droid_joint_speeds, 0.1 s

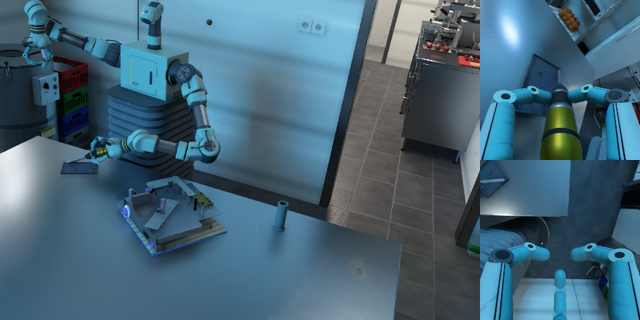R joints 123 69 -89 114 -126 149 -80, 356 -370 348, 0 0 -100, -34 -94 0, 36, tips 0 -26 133, 23 13 133, -22 13 133. L joints 33 43 -54 119 -125 43 -42, 445 24 70, 31 -84 -44, -8 -49 87, 28, tips 0 21 132, 17 -13 132, -22 -9 132. Torso joints 313. Base. Camera 1734 1353 1025, -80 -39 -46, -49 86 11

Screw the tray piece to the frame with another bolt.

[0.00, 0.00, 0.00, 0.00, 0.00, 0.00, 0.00, 0.75, 0.000, 0.000, 0.000, 0.000, 0.000, 0.000, 0.000, 0.000, 0.000, 0.03, -0.02, -0.01, -0.05, 0.03, 0.00, -0.02, 0.91, 0.000, 0.000, 0.000, 0.000, 0.000, 0.000, 0.000, 0.000, 0.000, 0.000, 0.000, 0.000, 0.00]
